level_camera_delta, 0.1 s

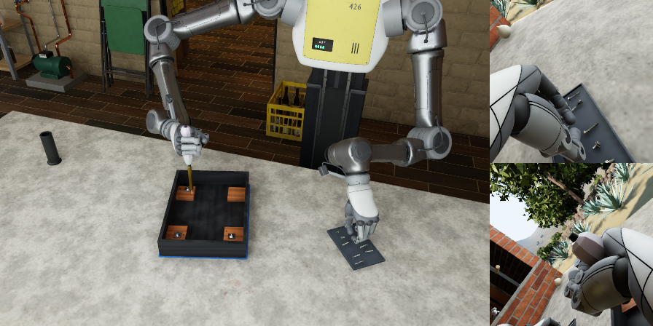R -92 637 973, 97 -4 -24, -24 -4 -97, 0, tips 23 66 114, 22 44 69, 6 44 69, -10 40 64. L 297 833 796, -4 100 -1, -27 0 96, 0, tips 18 -39 122, 19 -62 124, 7 -47 80, -11 -43 72. Base. Camera 863, 0 59 81, 100 0 0

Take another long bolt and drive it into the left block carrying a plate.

R500500500500500501500t501504498i501506493m500504495r499508494 L500502500499500500501t500499500i500500500m500500500r500500499 B500500500
